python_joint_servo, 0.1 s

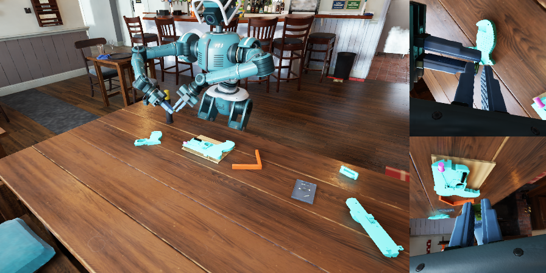R joints 89 33 -106 87 -41 52 93, 458 -16 920, -23 70 -67, -91 -41 -12, 11. L joints 97 39 -112 120 -122 34 122, 446 10 936, 37 -58 -72, -24 69 -68, 10. Torso joints 381. Base. Camera 1280 825 1443, -69 -52 -51, -59 80 -3
right.servo_j([1.555, 0.579, -1.852, 1.515, -0.712, 0.916, 1.619])
right.gripper.move(0.011)
left.servo_j([1.698, 0.677, -1.956, 2.090, -2.138, 0.592, 2.123])
left.gripper.move(0.010)
torso.move(0.381)
base.move(0.000, 0.000, 0.000)

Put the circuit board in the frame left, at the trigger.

right.gripper.move(0.008)
left.servo_j([1.692, 0.670, -1.953, 2.085, -2.141, 0.593, 2.126])
